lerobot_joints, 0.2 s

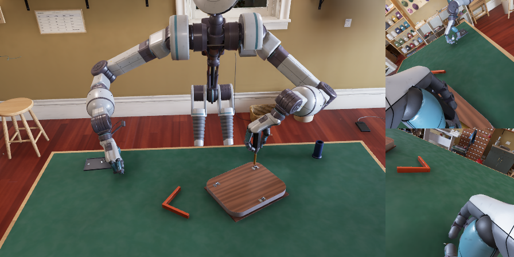R joints 0 63 8 107 72 -45 4, 540 -495 776, -6 22 -97, 99 14 -3, 3, tips 25 41 133, 27 75 135, 9 54 93. L joints 58 47 -35 115 81 -79 -33, 598 151 937, 1 0 -100, -17 99 -1, 21, tips 27 -39 153, 35 -79 154, 8 -80 155. Torso joints 476. Base. Camera 1793 -144 1795, -85 0 -53, 2 100 -3
{"right_j1.pos": 0.0, "right_j2.pos": 63.5, "right_j3.pos": 7.5, "right_j4.pos": 107.4, "right_j5.pos": 72.0, "right_j6.pos": -45.1, "right_j7.pos": 4.0, "right_grip.pos": 2, "right_thumb_x.pos": 24.6, "right_thumb_y.pos": 41.4, "right_thumb_z.pos": 133.0, "right_index_x.pos": 26.7, "right_index_y.pos": 74.9, "right_index_z.pos": 135.5, "right_middle_x.pos": 8.9, "right_middle_y.pos": 54.0, "right_middle_z.pos": 92.9, "left_j1.pos": 58.4, "left_j2.pos": 46.7, "left_j3.pos": -34.9, "left_j4.pos": 115.4, "left_j5.pos": 81.2, "left_j6.pos": -79.4, "left_j7.pos": -33.2, "left_grip.pos": 17, "left_thumb_x.pos": 26.9, "left_thumb_y.pos": -38.6, "left_thumb_z.pos": 152.6, "left_index_x.pos": 34.8, "left_index_y.pos": -79.1, "left_index_z.pos": 154.1, "left_middle_x.pos": 8.0, "left_middle_y.pos": -80.1, "left_middle_z.pos": 154.6, "t1.pos": 476.1, "forward.pos": 0.0, "left.pos": 0.0, "turn_left.pos": 0.0}

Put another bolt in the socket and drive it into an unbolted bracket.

{"right_j1.pos": 0.7, "right_j2.pos": 62.1, "right_j3.pos": 6.4, "right_j4.pos": 107.9, "right_j5.pos": 67.9, "right_j6.pos": -44.7, "right_j7.pos": 8.0, "right_grip.pos": 3, "right_thumb_x.pos": 24.7, "right_thumb_y.pos": 41.4, "right_thumb_z.pos": 132.9, "right_index_x.pos": 26.7, "right_index_y.pos": 74.9, "right_index_z.pos": 135.4, "right_middle_x.pos": 8.9, "right_middle_y.pos": 54.0, "right_middle_z.pos": 93.0, "left_j1.pos": 58.5, "left_j2.pos": 46.8, "left_j3.pos": -34.9, "left_j4.pos": 115.5, "left_j5.pos": 81.3, "left_j6.pos": -79.4, "left_j7.pos": -33.1, "left_grip.pos": 4, "left_thumb_x.pos": 24.7, "left_thumb_y.pos": -63.6, "left_thumb_z.pos": 143.7, "left_index_x.pos": 32.0, "left_index_y.pos": -66.4, "left_index_z.pos": 150.2, "left_middle_x.pos": 8.2, "left_middle_y.pos": -66.6, "left_middle_z.pos": 148.6, "t1.pos": 476.1, "forward.pos": 0.0, "left.pos": 0.1, "turn_left.pos": 0.0}
